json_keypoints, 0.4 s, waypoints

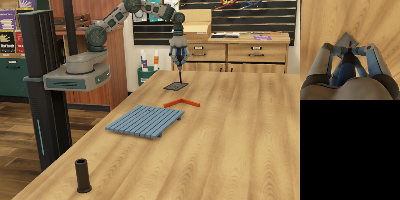R 505 427 905, 1 0 -100, 95 -32 1, 24, tips 0 -22 155, 20 0 155, 0 21 155, -21 0 155. Base. Camera 994 -1666 1400, -30 90 -32, 95 30 -5
{"arm": {"points": [503.5, 426.8, 1025.1, 483.7, 433.8, 904.8, 525.9, 419.7, 905.3], "thumb": [0.0, -22.4, 155.3], "index": [19.8, 0.0, 155.2], "middle": [0.0, 21.1, 155.2], "ring": [-21.1, 0.0, 155.2]}, "base": [0.0, 0.0, 0.000]}

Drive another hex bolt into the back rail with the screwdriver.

{"arm": {"points": [489.9, 427.6, 1024.9, 476.2, 422.8, 904.9, 504.6, 431.7, 905.0], "thumb": [-1.0, -2.3, 144.3], "index": [-7.1, 0.0, 138.3], "middle": [-6.0, -10.8, 134.3], "ring": [12.9, 0.0, 132.2]}, "base": [-0.1, 0.0, 0.000]}
